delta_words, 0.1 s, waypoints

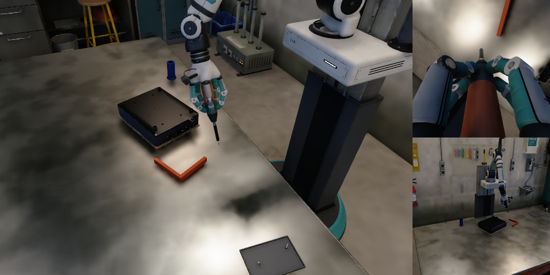R 29 573 825, 23 92 -30, -6 33 94, 30, tips 0 -22 146, 22 -6 146, 14 19 146, -13 20 146, -21 -6 146. Base. Camera 773, 2 65 76, 100 -2 0

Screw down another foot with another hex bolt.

R left 20 up 14 away 50 tipaway 8 cw 10 tipleft 1 close 14t498518491i475510485m477475478r522471474l531512478 B500500500
